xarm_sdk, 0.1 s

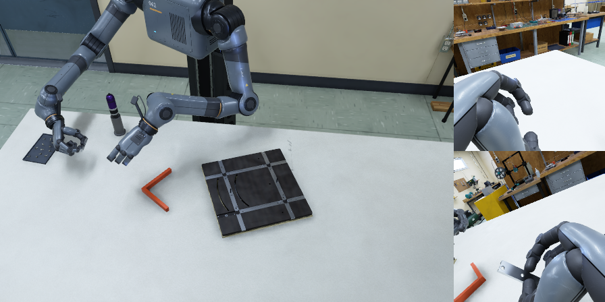R 591 -31 102, -36 82 -44, 91 41 0, 2, tips 17 32 107, 25 56 108, 6 44 69, -13 41 62. L 578 150 159, 27 -49 -83, -95 -29 -14, 12, tips 18 -27 107, 26 -66 109, 6 -44 75, -13 -40 67. Base. Camera 1050 944 1087, -55 -41 -73, -59 81 0
right.set_servo_cartesian([591.3, -30.9, 101.9, -179.8, -63.6, 113.8])
right.set_gripper_position(15)
right.move_thumb(17.3, 31.7, 107.3)
right.move_index(24.8, 56.1, 108.5)
right.move_middle(5.6, 43.6, 69.1)
right.move_ring(-13.3, 41.3, 61.5)
left.set_servo_cartesian([577.8, 150.0, 159.3, -170.7, -32.8, -78.3])
left.set_gripper_position(104)
left.move_thumb(17.6, -26.5, 107.0)
left.move_index(25.7, -65.8, 108.7)
left.move_middle(5.6, -43.7, 74.8)
left.move_ring(-13.1, -40.0, 66.8)
base.move(0.0, 0.0, 0.0)

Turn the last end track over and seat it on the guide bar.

right.set_servo_cartesian([591.8, -24.2, 107.0, -179.8, -69.3, 108.8])
right.set_gripper_position(0)
right.move_thumb(17.4, 33.9, 106.1)
right.move_index(24.9, 54.0, 107.4)
right.move_middle(5.6, 43.7, 69.5)
right.move_ring(-13.2, 41.3, 61.5)
left.set_servo_cartesian([574.1, 133.2, 164.3, -171.2, -46.5, -82.4])
left.set_gripper_position(105)
left.move_thumb(17.6, -26.4, 107.0)
left.move_index(25.6, -65.9, 108.7)
left.move_middle(5.6, -43.7, 75.4)
left.move_ring(-13.1, -40.0, 66.9)
